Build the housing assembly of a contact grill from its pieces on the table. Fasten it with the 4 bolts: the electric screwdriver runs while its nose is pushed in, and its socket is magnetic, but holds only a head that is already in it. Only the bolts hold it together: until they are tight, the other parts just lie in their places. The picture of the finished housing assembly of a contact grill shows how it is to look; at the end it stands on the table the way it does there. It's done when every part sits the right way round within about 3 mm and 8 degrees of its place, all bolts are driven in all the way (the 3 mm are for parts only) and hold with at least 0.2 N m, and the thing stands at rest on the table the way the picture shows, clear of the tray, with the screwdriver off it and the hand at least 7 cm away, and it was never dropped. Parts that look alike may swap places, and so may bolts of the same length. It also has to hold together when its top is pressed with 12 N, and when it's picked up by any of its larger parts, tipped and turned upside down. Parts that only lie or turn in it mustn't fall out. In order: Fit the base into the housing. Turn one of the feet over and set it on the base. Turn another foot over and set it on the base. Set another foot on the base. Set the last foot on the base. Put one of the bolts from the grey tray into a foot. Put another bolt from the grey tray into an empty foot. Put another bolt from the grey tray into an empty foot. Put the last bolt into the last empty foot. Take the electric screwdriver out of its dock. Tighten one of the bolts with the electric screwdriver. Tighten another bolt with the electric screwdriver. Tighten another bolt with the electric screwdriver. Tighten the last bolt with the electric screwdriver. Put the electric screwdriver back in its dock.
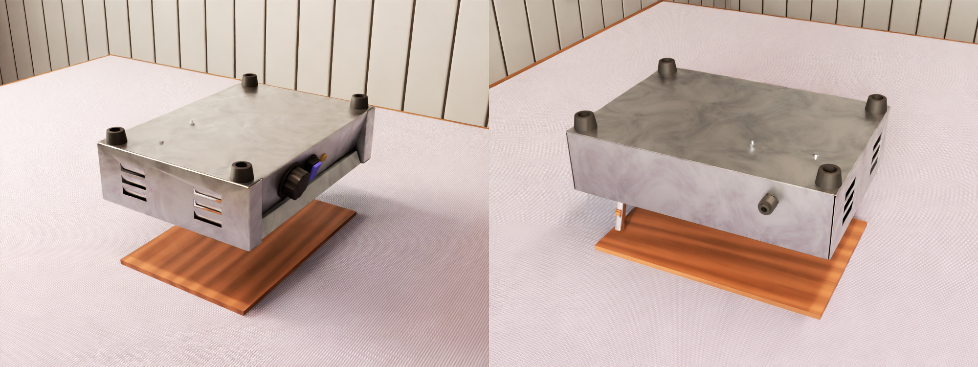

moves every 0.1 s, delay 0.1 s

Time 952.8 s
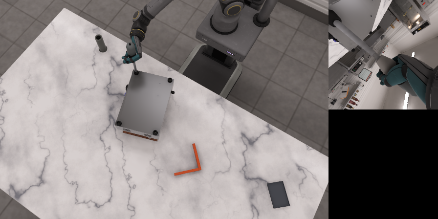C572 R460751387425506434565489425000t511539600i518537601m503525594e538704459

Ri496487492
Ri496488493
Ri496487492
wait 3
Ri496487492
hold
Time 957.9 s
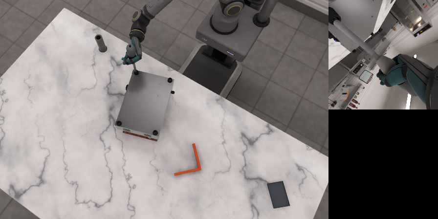C572 R460750385426508434566494425000t511539600i518536601m503525594e539703459

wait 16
R500498500
R500495500
R501491501
R502490502i496488493
R503491504
R506495508
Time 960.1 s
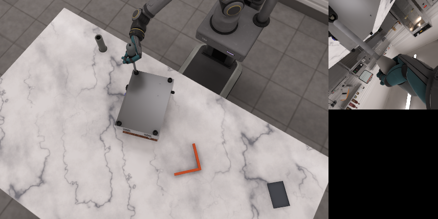C572 R460748385426508434566494425000t511539600i518536601m503525594e540702459

R508498512501500499500
R510499513i496489493
R508501512
R505504507i496488493
R502506503
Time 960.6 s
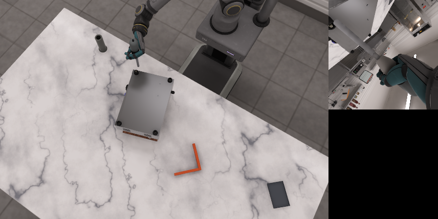C572 R463747390426509434566494425000t511539600i518536601m503525594e543699461

R500505500
Ri496487492
hold
hold
hold
Ri496487492
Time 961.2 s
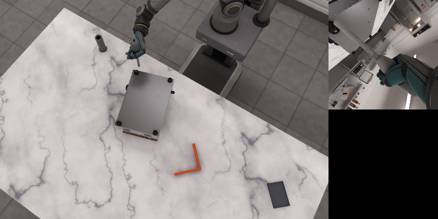C572 R464749391426509434566494425000t511539600i518536601m503525594e543700461

hold
hold
hold
hold
hold
hold
hold
hold
hold
hold
hold
hold
hold
hold
hold
hold
hold
hold
hold
hold
hold
hold
Ri496488493
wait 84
R497499497499500499500
R493499494498500499500
R490499491497500499500
R490500491497500498500
R493501492497500498500
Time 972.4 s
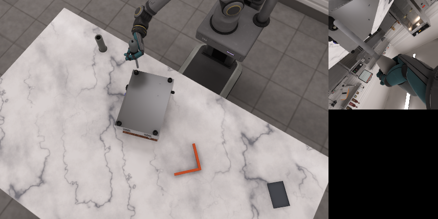C572 R462749389426508433566491425000t511539600i518537601m503525594e541701461

R496503495
hold
hold
R500499500
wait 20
R499500500
hold
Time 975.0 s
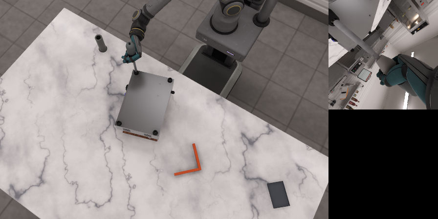C572 R460750387426507433566488426000t511539600i518537601m503525594e538704460

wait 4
R500500499
hold
Rt505511496
R500500500
hold
hold
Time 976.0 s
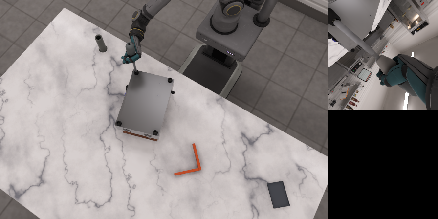C572 R459750387426507433566488426000t512539600i518537601m503525594e538704460

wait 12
R501499500500501500500
R501499497503505501500
R502499494505510502500
R501499494505513501500
R500500498503515500500
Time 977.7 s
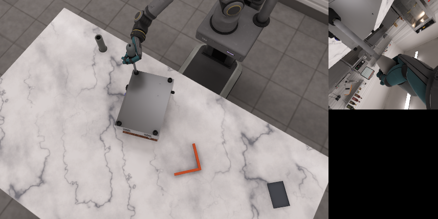C572 R459750386421508439560492421000t512539600i518537601m503525594e540702459

R498500502502516500500
R498500504501516500500
R498500504501516500500
R498500504500515500500
R499500503500515500500
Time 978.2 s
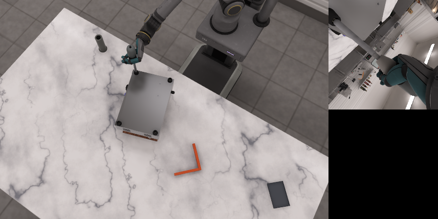C572 R458751388408508461539494408000t512539600i518537601m503525594e546698458

R499499503500514499500
R500500501500506499500
R500499499500496500500
R501499498500488500500
R501500497500485500500
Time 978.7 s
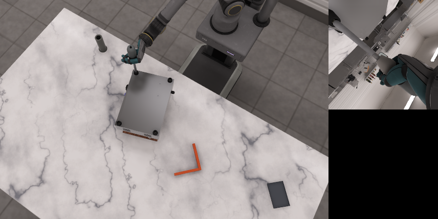C572 R458751389405509469530494405000t512539600i518537601m503525594e549697457

R501500496500484499500
R502499496500484499500
R502499497500484500500
R502499497500484500500
R502500497500484500500
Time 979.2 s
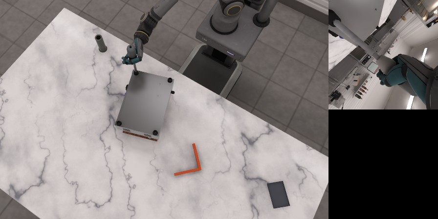C572 R459751386416509447553494415000t512539600i518537601m503525594e544700459

R502500497500486499500
R502500498500490499500
hold
hold
R500499500
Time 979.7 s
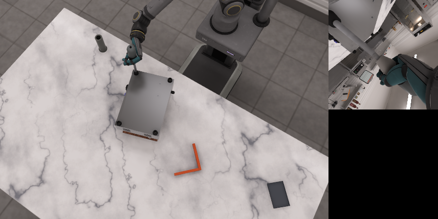C572 R460751385426509434566493425000t512539600i518537601m503525594e539703459

hold
hold
hold
hold
hold
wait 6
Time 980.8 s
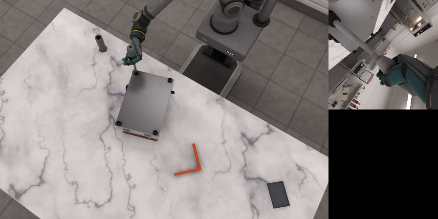C572 R460751385426509434566493425000t512539600i518537601m503525594e539703459

R501500499500497500500
R502500498500491500500
R502500498500487500500
R502500498500485500500
R503499498500485500500
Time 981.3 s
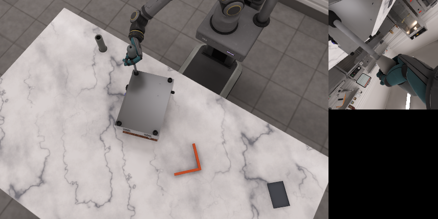C572 R461751384430508429571493430000t512539600i518537601m503525594e536705459

R504499498500484500500
R504499498500484500500
R504501498501484499500
R504501498501485499500
R504501498500486500500
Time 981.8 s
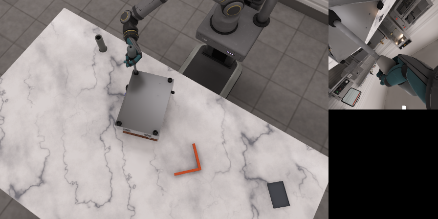C572 R463751383452508413587493451000t512539600i518537601m503525594e530713458

R502500499500493500500
R499500500500503500500
R497500501500511500500
R496500502500515500500
R497500502500515500500
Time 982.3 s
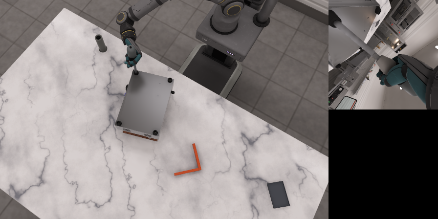C572 R464751382457508410590493456000t512539600i518537601m503525594e528715458

R497500502500516500500
R497500502500516500500
R496499502500516500500
R497499502500515500500
R497500502501515500500
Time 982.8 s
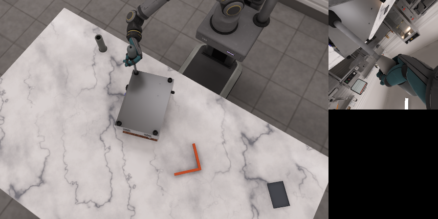C572 R461751384436508424576493435000t512539600i518537601m503525594e535707459

R498500502501511500500t504511495
R499499501
Rt504511496
hold
hold
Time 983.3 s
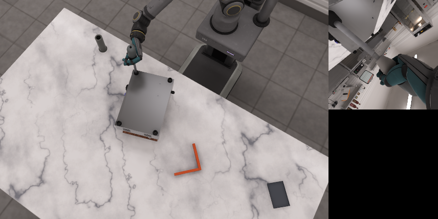C572 R460751385426509434566494425000t512539600i518537601m503525594e539703459

hold
hold
hold
hold
Re497501507
hold
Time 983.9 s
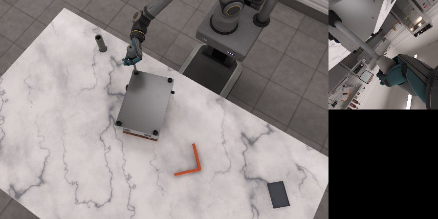C572 R460751385426509434566494425000t511539600i518537601m503525594e538703460

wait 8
Rm499497498
hold
hold
hold
Rm499497497
hold
hold
hold
Rm500497498
hold
hold
Ri496487492
Rm499498499
hold
hold
Ri496487492m500497497
hold
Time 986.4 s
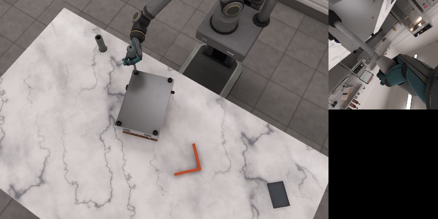C572 R460751385426509434566494425000t511539600i518536601m502525594e538704461

hold
Rm499498499
hold
hold
Rm500497498
